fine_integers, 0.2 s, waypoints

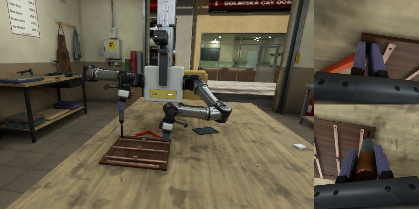R 500 -190 960, 7 -19 -98, -94 -33 0, 30. L 481 74 784, 1 -9 -100, 100 0 1, 9. Base. Camera 1449 161 1235, -96 -14 -25, -15 99 2
49997,-19036,96004,24550,-17444,2512,3001,48148,7410,78352,21763,21656,-941,895,0,0,0

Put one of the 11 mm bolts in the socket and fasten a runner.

49920,-19032,95828,24576,-17463,2500,17,48146,7432,78300,21657,21550,-1116,17,-3,0,-1
